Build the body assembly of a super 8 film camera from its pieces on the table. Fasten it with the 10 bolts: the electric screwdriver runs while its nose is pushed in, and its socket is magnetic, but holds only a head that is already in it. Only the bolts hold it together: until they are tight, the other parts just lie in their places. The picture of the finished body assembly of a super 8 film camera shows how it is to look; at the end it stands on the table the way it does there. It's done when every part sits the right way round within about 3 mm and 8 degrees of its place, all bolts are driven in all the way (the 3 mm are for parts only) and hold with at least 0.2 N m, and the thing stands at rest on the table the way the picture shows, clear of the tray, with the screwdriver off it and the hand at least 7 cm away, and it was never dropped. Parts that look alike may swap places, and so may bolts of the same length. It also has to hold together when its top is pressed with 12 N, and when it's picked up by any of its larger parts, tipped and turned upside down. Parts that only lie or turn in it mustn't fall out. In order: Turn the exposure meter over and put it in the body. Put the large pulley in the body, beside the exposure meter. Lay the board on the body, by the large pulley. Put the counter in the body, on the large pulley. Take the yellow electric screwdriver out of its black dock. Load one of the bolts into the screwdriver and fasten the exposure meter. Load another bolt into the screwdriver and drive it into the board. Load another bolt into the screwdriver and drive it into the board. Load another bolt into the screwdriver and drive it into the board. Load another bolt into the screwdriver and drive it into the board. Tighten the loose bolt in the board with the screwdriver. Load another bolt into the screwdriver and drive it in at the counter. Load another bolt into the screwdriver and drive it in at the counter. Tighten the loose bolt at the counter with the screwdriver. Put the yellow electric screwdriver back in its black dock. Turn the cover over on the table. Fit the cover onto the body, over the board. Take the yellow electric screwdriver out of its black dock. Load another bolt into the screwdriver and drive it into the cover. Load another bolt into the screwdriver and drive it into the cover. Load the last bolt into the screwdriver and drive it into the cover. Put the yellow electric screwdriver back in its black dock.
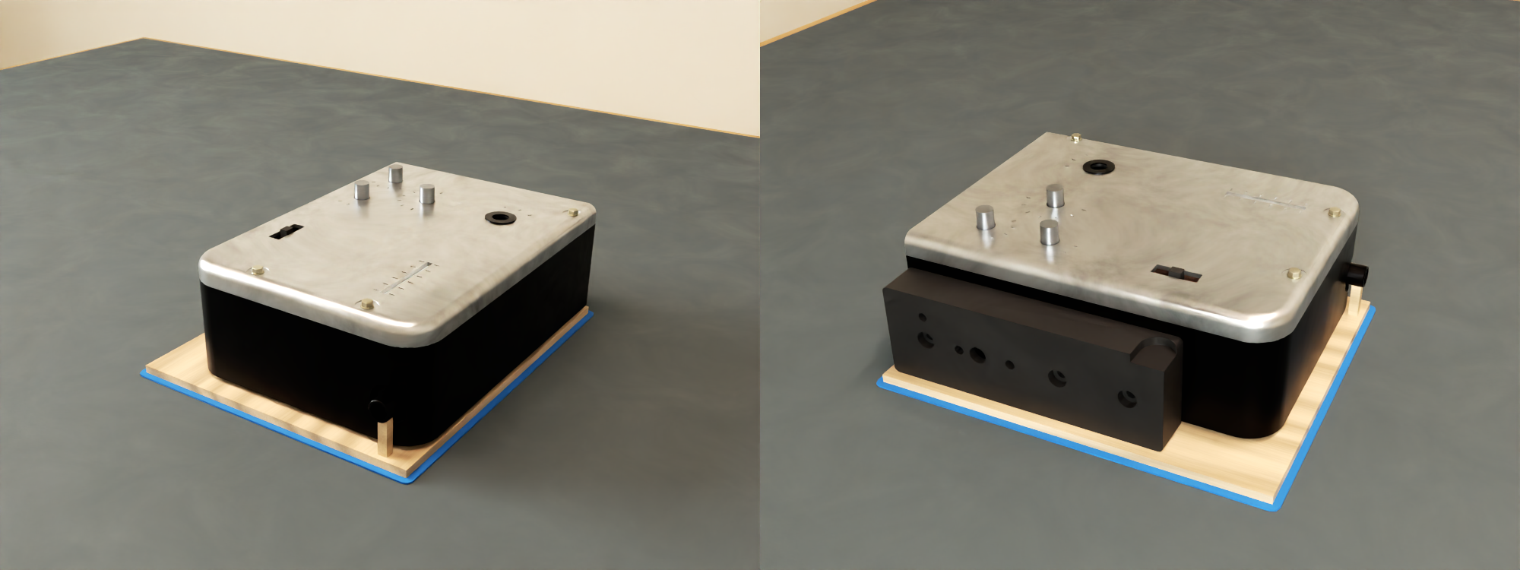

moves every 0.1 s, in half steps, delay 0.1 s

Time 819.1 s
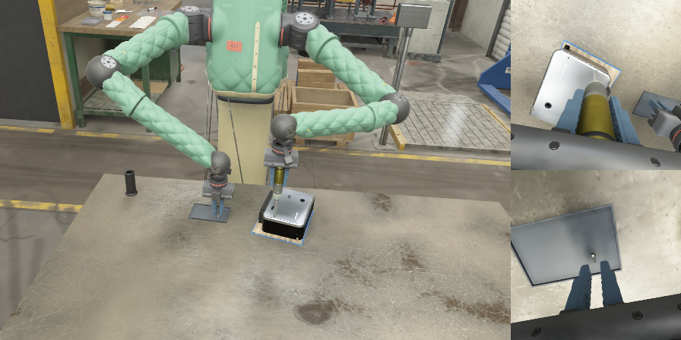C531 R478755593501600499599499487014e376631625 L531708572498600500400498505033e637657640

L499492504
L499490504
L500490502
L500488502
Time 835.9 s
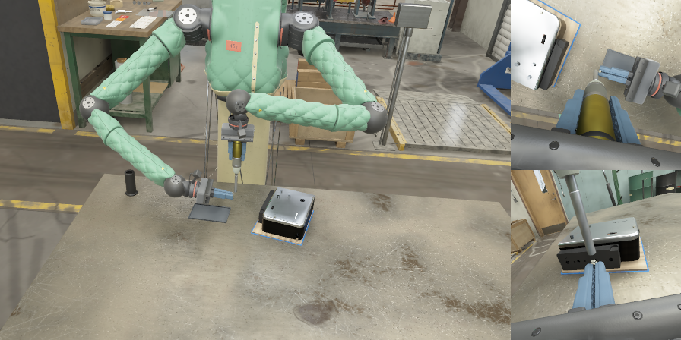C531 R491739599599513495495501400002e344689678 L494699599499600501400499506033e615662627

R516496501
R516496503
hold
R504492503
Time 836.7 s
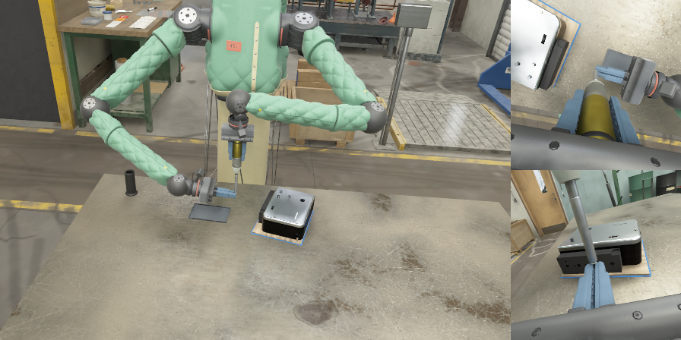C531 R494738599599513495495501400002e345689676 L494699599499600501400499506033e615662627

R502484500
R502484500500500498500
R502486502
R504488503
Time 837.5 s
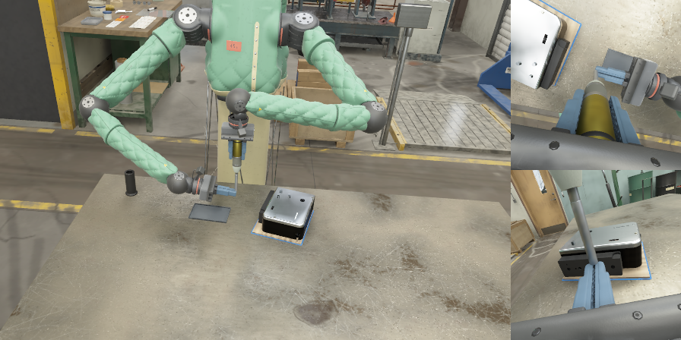C531 R494736599599513494494502400002e345688676 L494698599499600501400499505033e614661627

hold
hold
hold
hold
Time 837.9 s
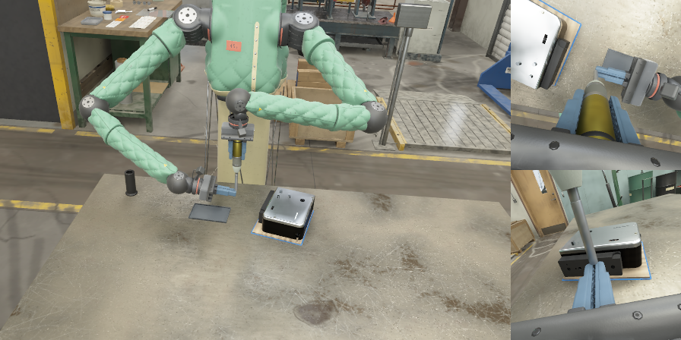C531 R494736599599513495494502400002e345688676 L494698599499600501400499505033e614661627

hold
hold
R502494502500500500514
R502496502500500500512
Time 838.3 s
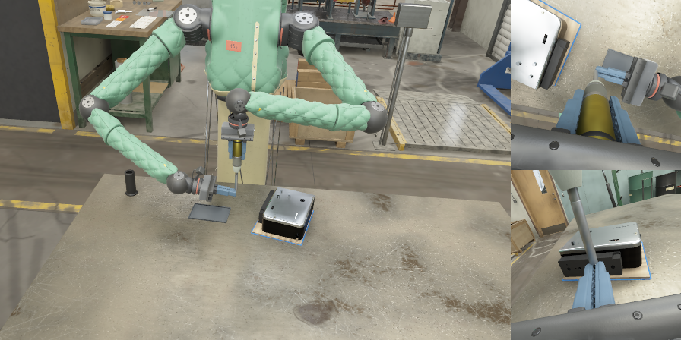C531 R494736599599513494494502400002e345688676 L494698599499600501400499505033e614661627

R502494502
hold
hold
hold
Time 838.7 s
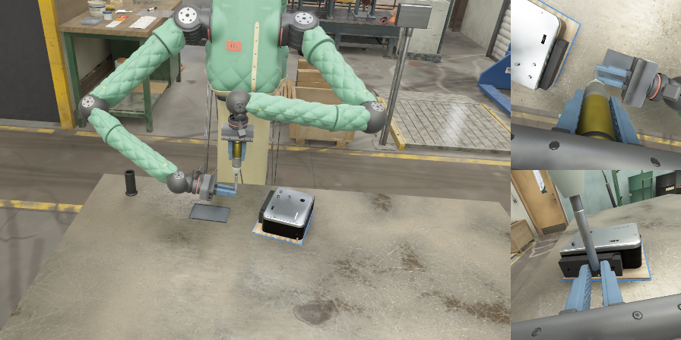C531 R494735599599513495494502400014e345687676 L494699599499600501400499506033e614662627

hold
hold
hold
hold
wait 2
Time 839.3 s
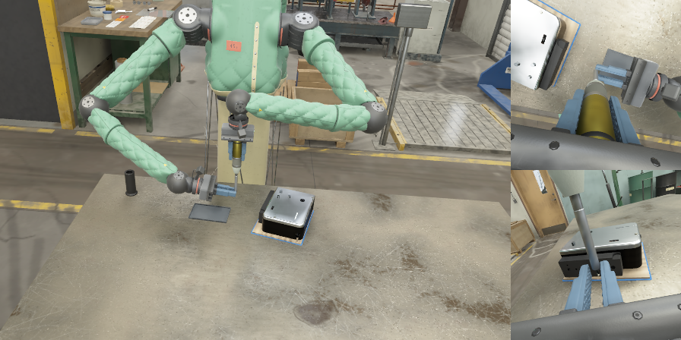C531 R494735599599513495494502400014e345688676 L494699599499600501400499506033e615662627

hold
hold
hold
hold
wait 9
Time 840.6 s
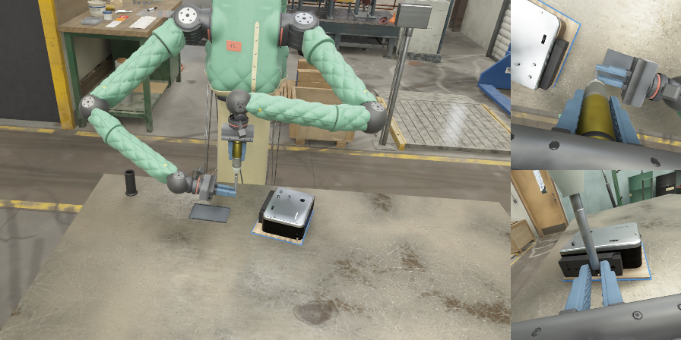C531 R494735599599513495494502400014e345688676 L494699599499600501400499506033e615662627

hold
hold
hold
hold
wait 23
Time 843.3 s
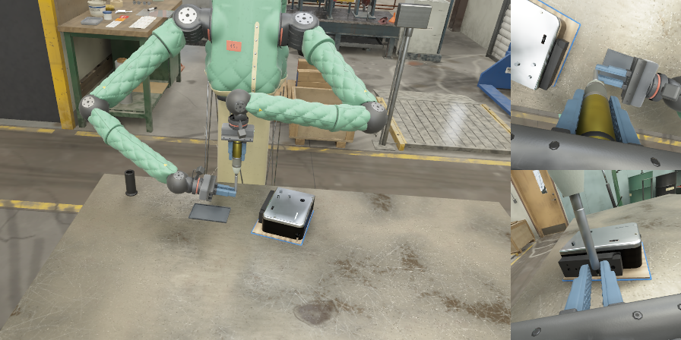C531 R494735599599513495494502400014e345688676 L494699599499600501400499506033e615662627

hold
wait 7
R495498503 L508494501
R485498504 L516492499
R469496503 L534492491
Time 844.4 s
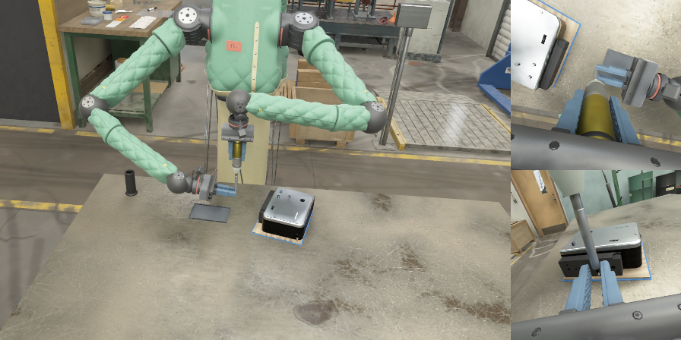C531 R493735599599513495494502400014e344688676 L494699599499600501400499506033e615662627

R453494504 L549492484
R442492507 L566492470
R440490506 L580492459
R455488505 L589494452e556478528
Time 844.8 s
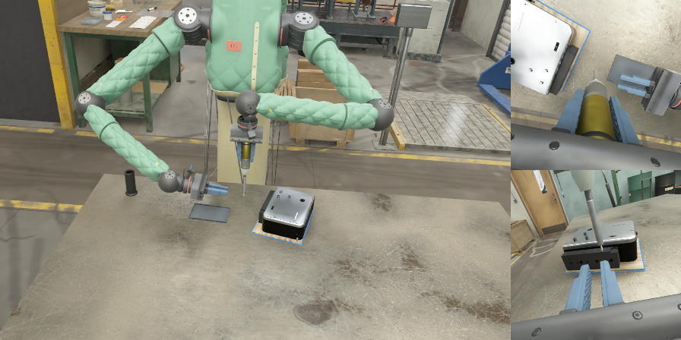C531 R484735600599513494494502400014e339685681 L504698595499600500400499506033e623660631

R471492501 L592496448
R488496500 L594496445
L594498445
L590498446
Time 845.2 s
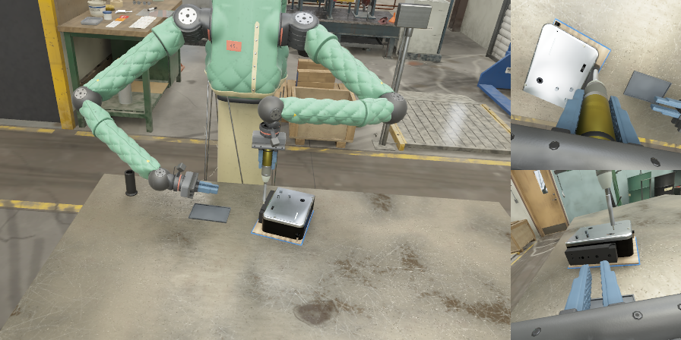C531 R476734600599513495494502400014e335683685 L523698584498600501400498506033e636655638

L588500448e535484522
L577500454
L561500462
L543504471
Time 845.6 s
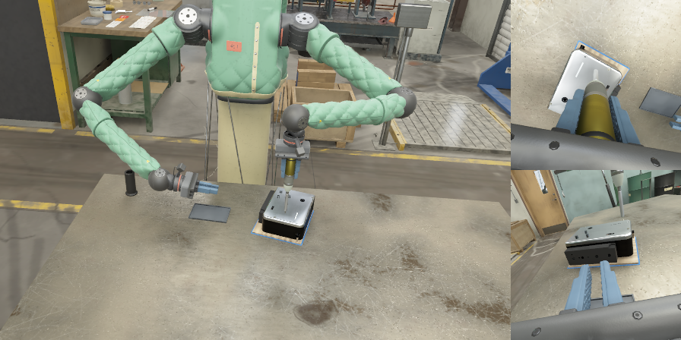C531 R476734600599513495494502400014e335683685 L541699572498600501400498506033e644652644

L527510482
L513510492
L504506499
hold
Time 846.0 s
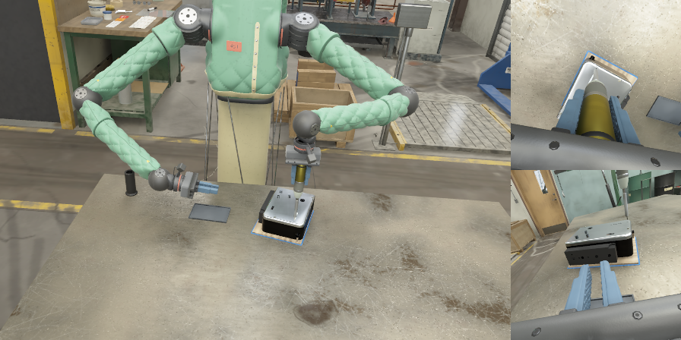C531 R476734600599513495494502400014e335683685 L548702567498600501400498506033e646652646

hold
hold
hold
hold
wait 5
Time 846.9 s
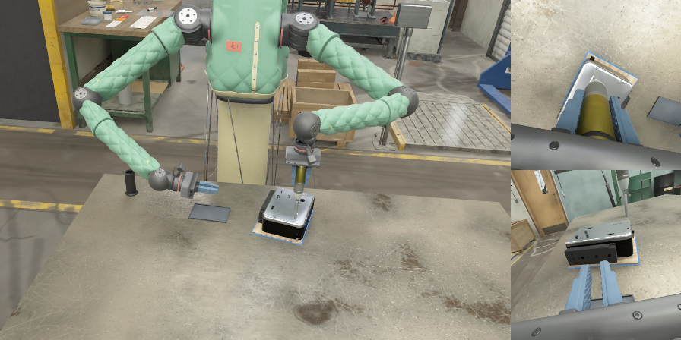C531 R476734600599513495494502400014e335683685 L548703567499600500400499506033e646652646

hold
hold
hold
hold
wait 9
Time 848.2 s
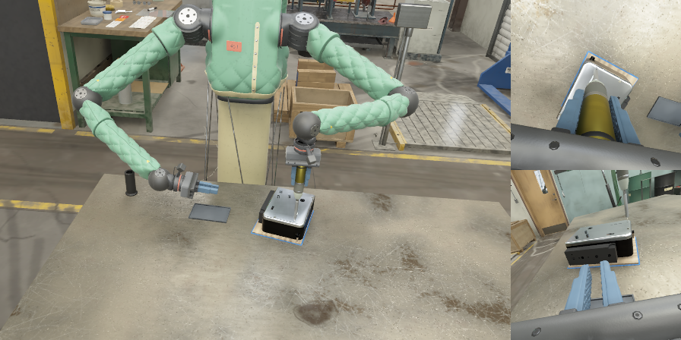C531 R476734600599513495494502400014e335683685 L548703567499600500400499506033e646652646

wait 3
L500496502
L497498504
L495500503
L495502503
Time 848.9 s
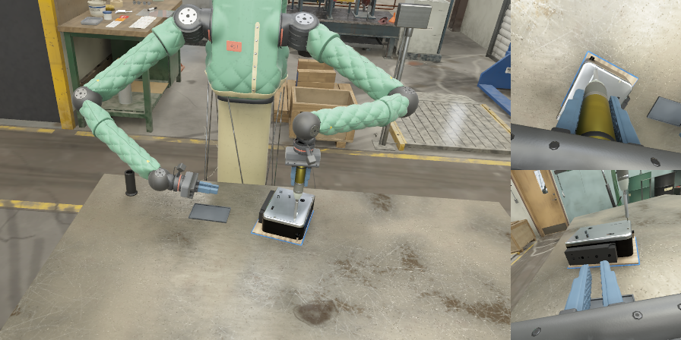C531 R476734600599513495494502400014e335683685 L548703567499600500400499506033e646652646

L495504503
L495504503
L497502504
L500506502500500502500
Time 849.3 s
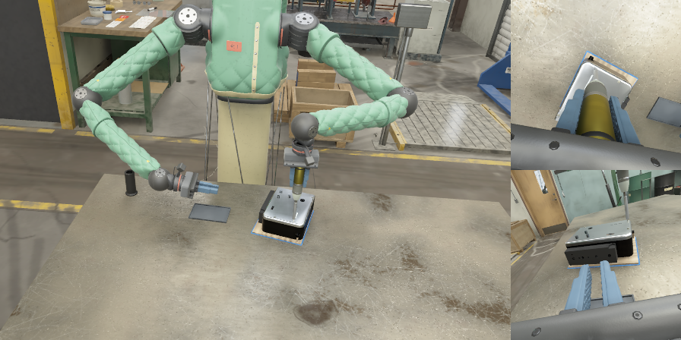C531 R476734600599513495494502400014e335683685 L547704567499600500400499506033e646653646

L500506502
L500508500
L500508500
L502508502
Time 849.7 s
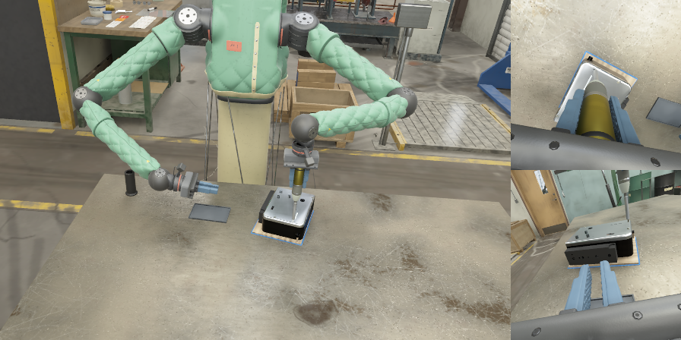C531 R476734600599513495494502400014e335683685 L547705567498600500400498505033e646653646

hold
hold
hold
hold
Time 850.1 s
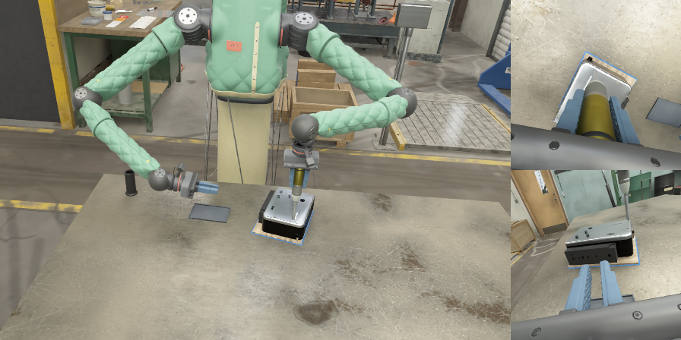C531 R476734600599513495494502400014e335683685 L547705567498600500400498505033e646654646

hold
hold
L502502502
L502498502
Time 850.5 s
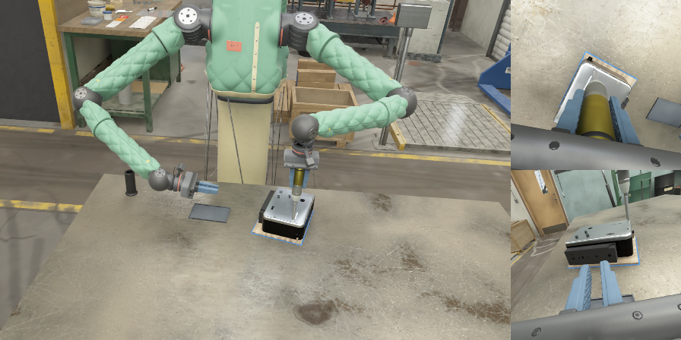C531 R476734600599513495494502400014e335683685 L547705567498600500400498505033e646654646

L500494502
L501492504
L503494505
L505496505
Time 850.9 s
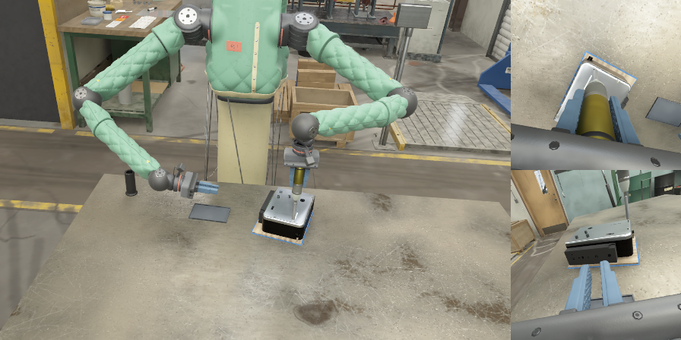C531 R476734600599513495494502400014e335683685 L547704567498600500400498506033e646653646

L503500505
L501504504
L501506504
L501508504
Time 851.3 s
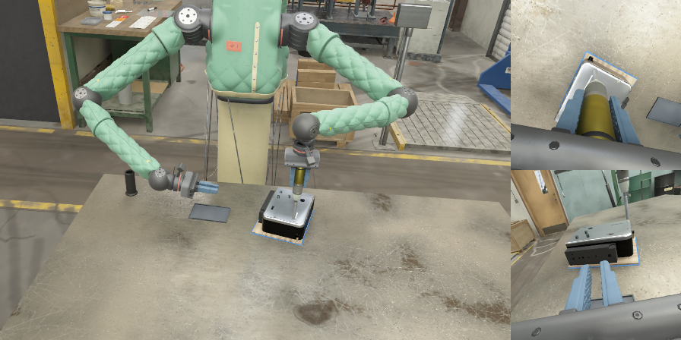C531 R476734600599513495494502400014e335683685 L547704567498600500400498506033e646653646

hold
L502506502
L502508502
hold
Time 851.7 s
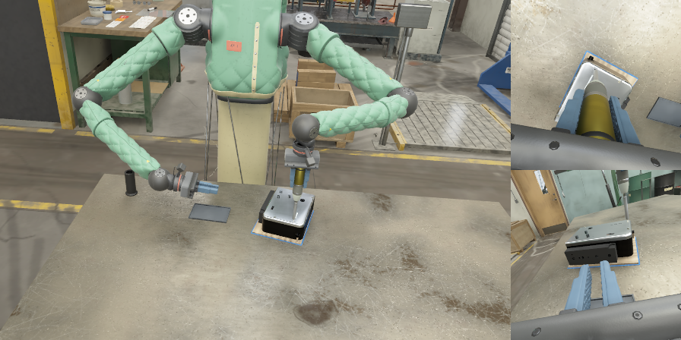C531 R476734600599513495494502400014e335683685 L547705568498600500400498505033e646654647

hold
hold
hold
hold
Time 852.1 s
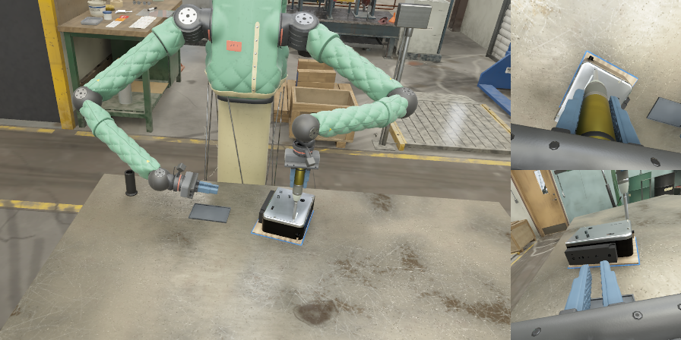C531 R476734600599513495494502400014e335683685 L547705568498600500400498505033e646654647

L502506502
L502504502
L502502502
L501496504e493496493
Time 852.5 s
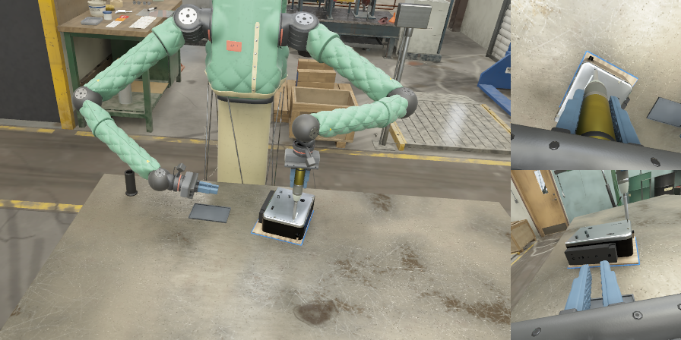C531 R476734600599513495494502400014e335683685 L547705568498600500400498505033e646654646

L501492504
L502490502
L502490502
L502488502
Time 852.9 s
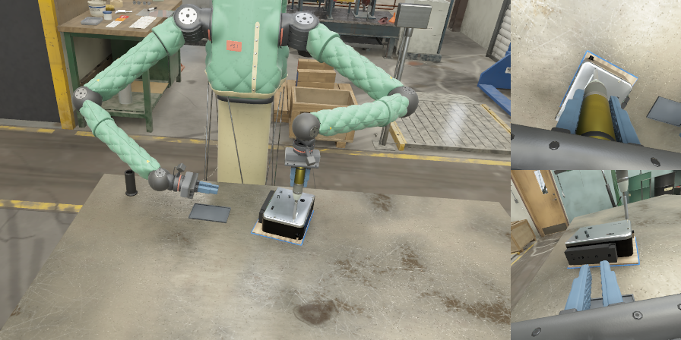C531 R476734600599513495494502400014e335683685 L547704568498600500400498506033e646652646

L500488502
hold
hold
hold
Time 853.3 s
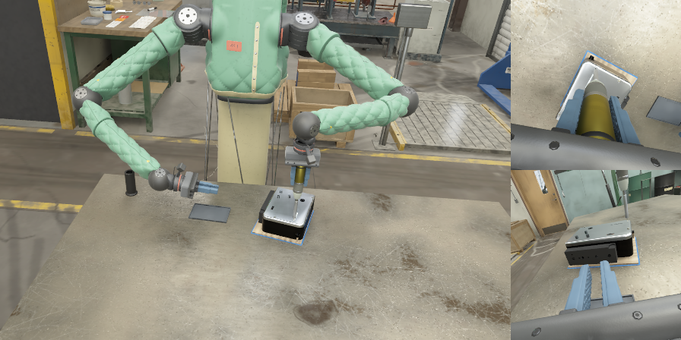C531 R476734600599513495494502400014e335683685 L548703568498600500400498506033e647652646

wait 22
L500496502
L500498502
L498500502
L498502502
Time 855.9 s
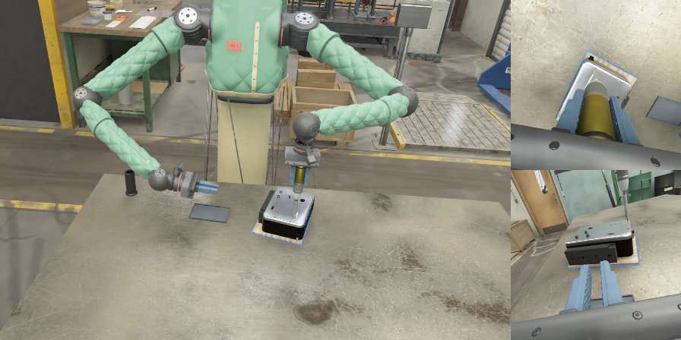C531 R476734600599513495494502400014e335683685 L547703567498600500400498506033e646652646

L498502502
L499502504
L499504504
L502508502
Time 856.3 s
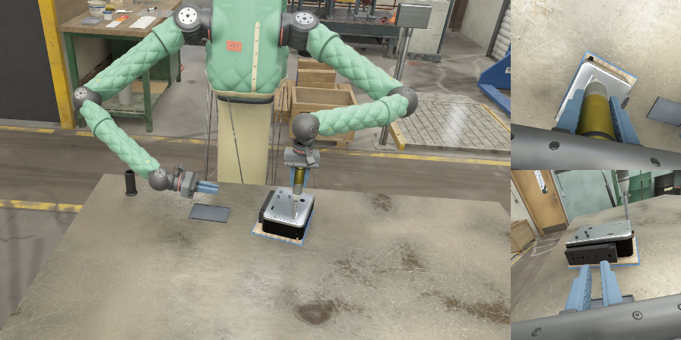C531 R476734600599513495494502400014e335683685 L547704567498600500400498505033e646653646

L502508502
L501508504
hold
hold
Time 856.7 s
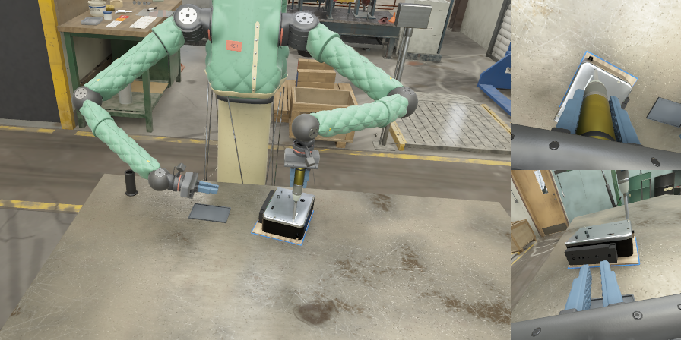C531 R476734600599513495494502400014e335683685 L547705568498600500400498505033e646653646

hold
hold
hold
hold
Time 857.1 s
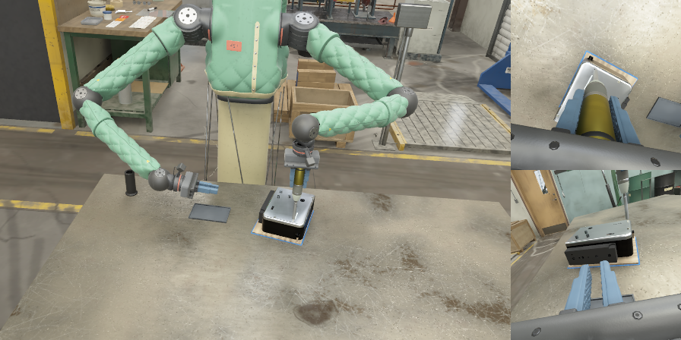C531 R476734600599513495494502400014e335683685 L547705568498600500400498505033e646653646

L502502502
L502496502
L502492502
L502492502
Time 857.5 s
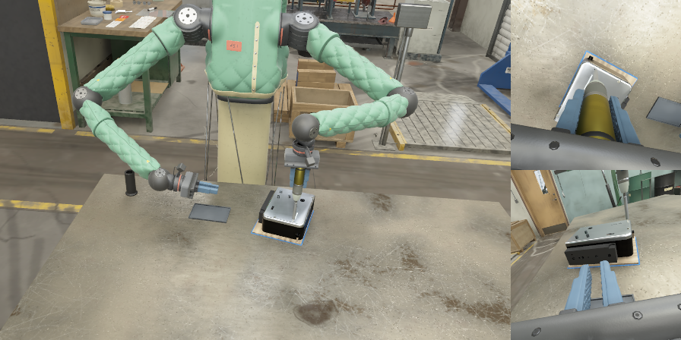C531 R476734600599513495494502400014e335683685 L547704568498600500400498505033e646653646

hold
L504498503
L504500503
L502504502
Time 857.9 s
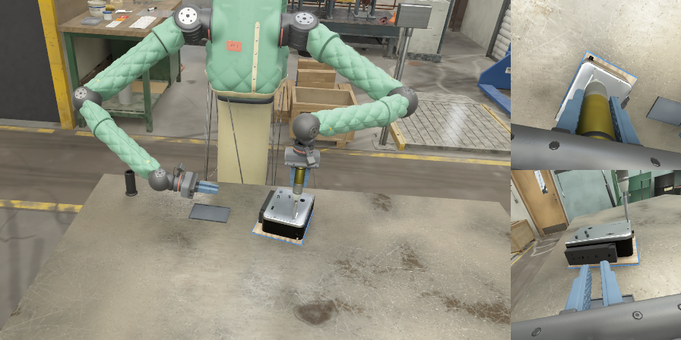C531 R476734600599513495494502400014e335683685 L547704567498600500400498506033e646653646

L500508502
L500508500
L502508500
L504508503
